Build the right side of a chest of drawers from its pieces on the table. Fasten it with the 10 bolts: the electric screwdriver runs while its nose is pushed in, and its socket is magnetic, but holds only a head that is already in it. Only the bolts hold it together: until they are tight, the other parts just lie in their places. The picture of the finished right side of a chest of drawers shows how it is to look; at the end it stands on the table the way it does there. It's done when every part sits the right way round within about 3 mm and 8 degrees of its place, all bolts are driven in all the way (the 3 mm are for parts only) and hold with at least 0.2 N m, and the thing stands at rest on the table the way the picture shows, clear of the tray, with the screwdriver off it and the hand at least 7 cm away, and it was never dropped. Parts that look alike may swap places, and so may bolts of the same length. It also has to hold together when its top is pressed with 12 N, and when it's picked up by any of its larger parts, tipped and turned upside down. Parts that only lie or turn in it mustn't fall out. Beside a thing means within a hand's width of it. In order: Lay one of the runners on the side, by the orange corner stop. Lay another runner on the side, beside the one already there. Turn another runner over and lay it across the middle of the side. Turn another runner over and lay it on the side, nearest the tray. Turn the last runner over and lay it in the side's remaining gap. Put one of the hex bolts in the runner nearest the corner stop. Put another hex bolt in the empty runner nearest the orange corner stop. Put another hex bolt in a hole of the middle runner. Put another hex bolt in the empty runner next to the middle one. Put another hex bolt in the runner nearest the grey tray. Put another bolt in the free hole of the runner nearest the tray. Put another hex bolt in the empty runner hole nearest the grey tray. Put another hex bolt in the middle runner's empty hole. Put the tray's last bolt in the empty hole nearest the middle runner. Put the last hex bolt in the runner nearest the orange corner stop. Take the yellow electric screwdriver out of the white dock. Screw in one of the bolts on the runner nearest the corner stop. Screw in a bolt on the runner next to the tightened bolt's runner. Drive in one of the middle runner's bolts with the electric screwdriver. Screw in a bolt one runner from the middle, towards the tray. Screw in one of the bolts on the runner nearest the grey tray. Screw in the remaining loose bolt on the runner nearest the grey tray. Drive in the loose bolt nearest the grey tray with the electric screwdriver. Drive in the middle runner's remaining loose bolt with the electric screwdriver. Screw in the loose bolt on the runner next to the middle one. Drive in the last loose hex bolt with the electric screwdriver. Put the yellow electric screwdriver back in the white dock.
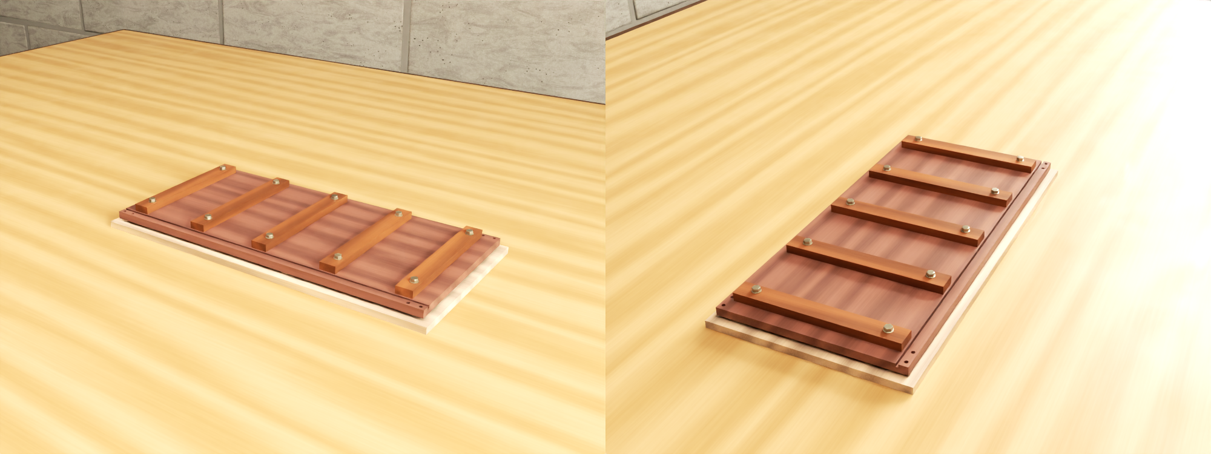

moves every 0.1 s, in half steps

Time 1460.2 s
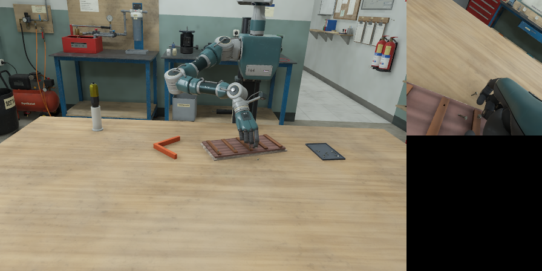C522 R552622530516599497517494402026t516518607i516575608m506544574r491540566l478539559e472577603

Rt501511499i501490500
Rt501509500i501488500
Rt501506500i502488500
Ri501495500
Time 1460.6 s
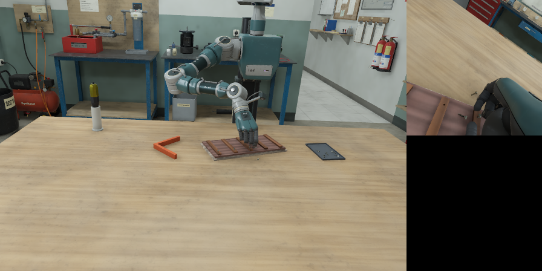C522 R552622530516599497517494402008t517529607i518561608m506544574r491540566l478539559e472577603

Rt500505500i500495500
Rt500506500
Rt500500498i501494497m500500499
Rt501507495i503487493m500500497r500500498l501501498
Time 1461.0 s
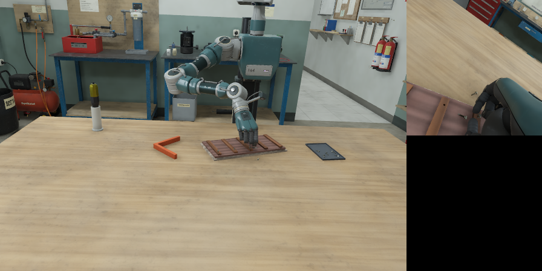C522 R552622530516599497517494402002t518533606i519557607m506544574r491540566l478539559e472577603

Rt502515490i504482488r500500497
Rt502516491i502486491m500500497l501501497
Rt501510496i500494497m500500497r500500497
Rt500498504i499508505m500500503r500500502l500500502
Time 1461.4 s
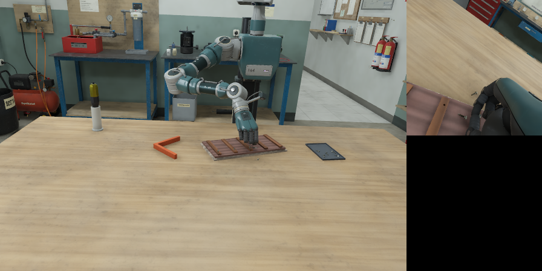C522 R552622530516599497517494402000t518539603i520550604m506544570r491540563l479540556e472577603

Rl500500502
Ri498508503r500500502
Rr499500502l500499501
Ri499501500
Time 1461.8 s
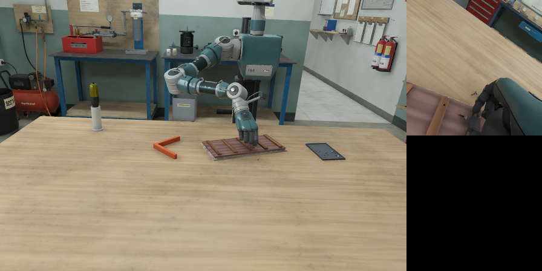C522 R552622530516599497517494402000t518537607i519558608m506544574r490540566l479539559e472577603

hold
Rl500500501
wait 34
R504500502
R508502501
R512506503
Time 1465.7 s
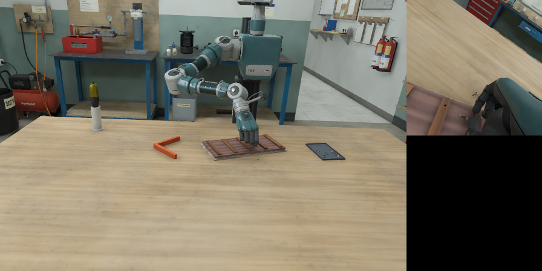C522 R553622530516599497517494402000t518536607i518558608m506544574r490540566l479539560e472577603

R512506503
R510506503498502500500
R510506503
R510508503
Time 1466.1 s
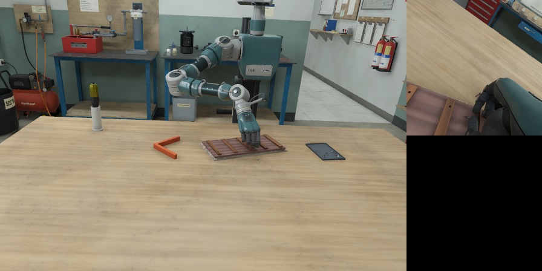C522 R555624530516599496516494402000t518536607i518558608m506544574r490540566l479539560e473578603

R508508503
R504510502
R502510502
R500510502
